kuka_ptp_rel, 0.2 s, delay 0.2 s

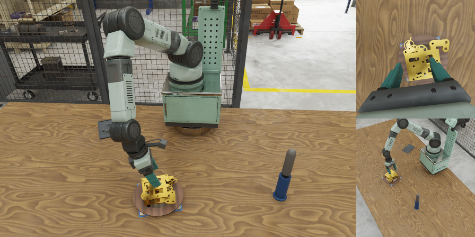R joints 34 54 22 103 -3 37 57, 439 -110 92, -9 32 -94, 96 27 0, 71. Camera 1105 63 806, -82 -10 -57, -10 99 -3

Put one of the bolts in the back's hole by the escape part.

PTP_REL {A1 1.84, A2 -1.73, A3 -0.38, A4 1.24, A5 -0.56, A6 0.62, A7 -1.67}
